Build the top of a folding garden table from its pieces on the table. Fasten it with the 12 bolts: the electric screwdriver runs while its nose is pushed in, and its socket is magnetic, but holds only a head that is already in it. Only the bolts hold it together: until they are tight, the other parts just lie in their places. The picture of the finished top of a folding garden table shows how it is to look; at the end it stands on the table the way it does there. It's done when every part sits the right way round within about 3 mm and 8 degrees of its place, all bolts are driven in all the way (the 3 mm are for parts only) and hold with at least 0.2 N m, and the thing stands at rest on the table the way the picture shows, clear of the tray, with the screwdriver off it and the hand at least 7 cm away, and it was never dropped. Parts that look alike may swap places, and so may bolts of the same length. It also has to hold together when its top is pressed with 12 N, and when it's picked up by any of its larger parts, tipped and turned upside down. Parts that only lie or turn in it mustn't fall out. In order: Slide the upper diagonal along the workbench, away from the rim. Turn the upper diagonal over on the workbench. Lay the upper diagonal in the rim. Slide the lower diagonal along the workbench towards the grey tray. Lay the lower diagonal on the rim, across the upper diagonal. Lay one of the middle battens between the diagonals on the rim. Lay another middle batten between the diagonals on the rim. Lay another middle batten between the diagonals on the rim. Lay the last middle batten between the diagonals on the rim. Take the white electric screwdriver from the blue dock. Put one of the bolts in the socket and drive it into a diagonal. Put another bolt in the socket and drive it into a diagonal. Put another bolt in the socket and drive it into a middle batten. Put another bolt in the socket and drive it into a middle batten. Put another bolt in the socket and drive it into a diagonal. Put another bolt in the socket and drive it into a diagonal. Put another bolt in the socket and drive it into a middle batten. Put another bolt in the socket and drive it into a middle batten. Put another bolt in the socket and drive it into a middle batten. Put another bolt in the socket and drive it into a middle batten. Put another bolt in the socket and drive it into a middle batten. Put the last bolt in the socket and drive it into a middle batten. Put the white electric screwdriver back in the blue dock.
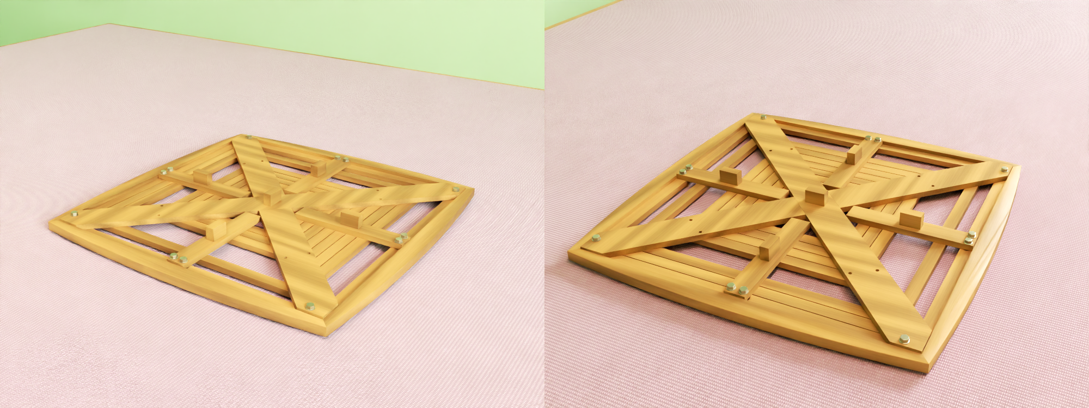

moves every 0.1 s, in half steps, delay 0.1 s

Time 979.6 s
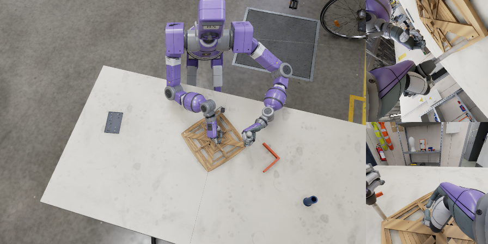C566 R543899397554582479464500407000t518536607i518558608m507544574r490540566e473892475 L578878376490506401599494490000t535437603i520463569m505464568r491467563e636866489

hold
hold
hold
hold
Li501490488
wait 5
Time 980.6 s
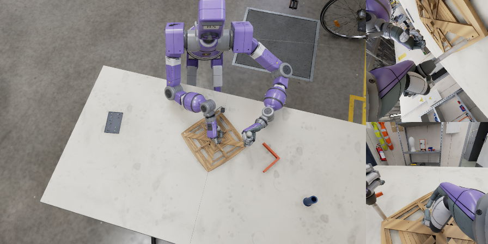C566 R543899397554582479464500407000t518536607i518558608m507544574r490540566e473892475 L578878376490506401599494490000t535437603i520463569m505464568r491467563e636866489

hold
hold
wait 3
L500500500
L498504499
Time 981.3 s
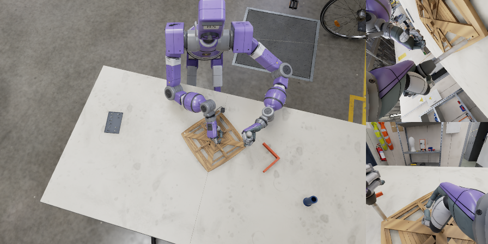C566 R543899397554582479464500407000t518536607i518558608m507544574r490540566e473892475 L578878376490506401599494490000t535437603i520463569m505464568r491467563e636866489

L498510499
L498512499
L498510499
L500500500
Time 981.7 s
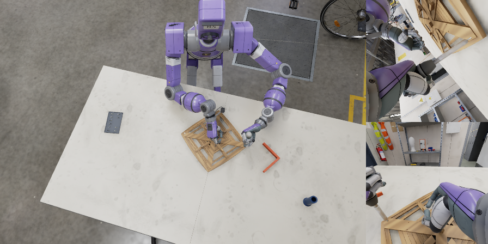C566 R543899397554582479464500407000t518536607i518558608m507544574r490540566e473892475 L578879376490507401599495490000t535437603i520463569m505464568r491467563e635867489

L500498500
Lm501491492
hold
hold
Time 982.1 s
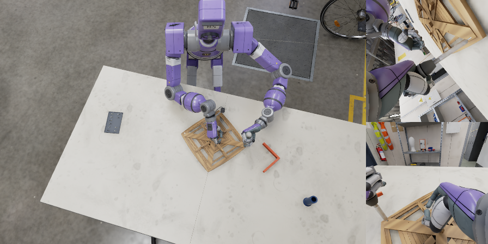C566 R543899397554582479464500407000t518536607i518558608m507544574r490540566e473892475 L578879376490507401599494490000t535437603i520463569m506464568r491467563e635867489

hold
Lm500491492r499492491
hold
hold
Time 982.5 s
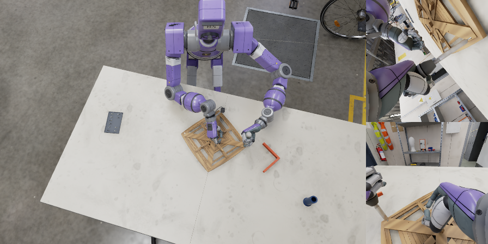C566 R543899397554582479464500407000t518536607i518558608m507544574r490540566e473892475 L578879376490507401599494490000t535437603i520463569m506464569r491467563e635867489

hold
Lm499491492
hold
hold
